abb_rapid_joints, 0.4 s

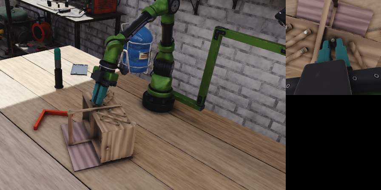R joints -18 7 -23 116 -4 44 -21, 414 -19 177, 35 1 -94, 0 -100 -1, 14. Camera 1016 626 708, -71 -51 -49, -63 77 12
MoveAbsJ [-17.6,6.5,-22.5,115.8,-4.2,44.1,-20.6], vmax, fine, tool0;
g_MoveTo 14.1;

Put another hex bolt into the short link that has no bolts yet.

MoveAbsJ [-15.3,0.9,-24.9,113.7,-10.5,54.4,-22.8], vmax, fine, tool0;
g_MoveTo 29.1;
